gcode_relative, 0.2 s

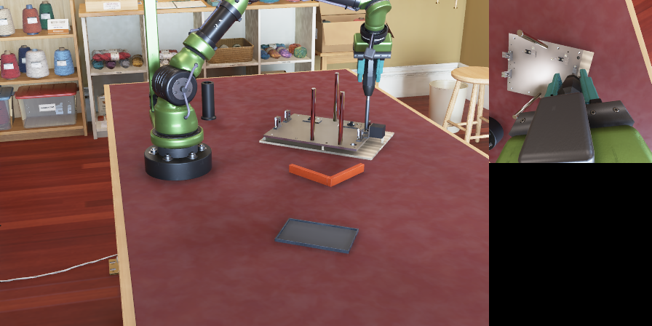R 536 75 186, 12 37 -92, 96 -29 1, 37. Camera -162 -1522 617, 20 91 -37, 98 -22 -1

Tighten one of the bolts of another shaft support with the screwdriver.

G91 G1 X0.0 Y0.0 Z0.0 A0.0 B0.0 C0.0 S20.4
